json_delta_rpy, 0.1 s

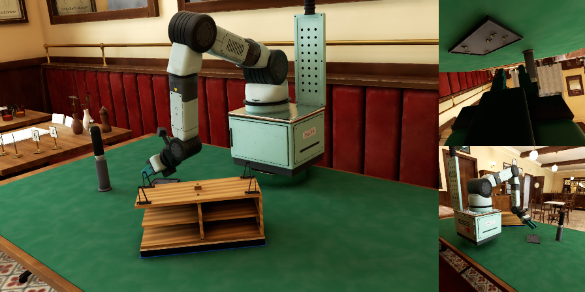R 355 -256 83, -1 -85 -53, 100 -2 1, 28. Camera 1178 846 573, -69 -66 -30, -67 74 -8

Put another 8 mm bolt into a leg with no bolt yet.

{"arm": {"position": {"x": -3.3, "y": -7.2, "z": -9.1}, "rotation": {"roll": -0.6, "pitch": -0.1, "yaw": -0.8}}}
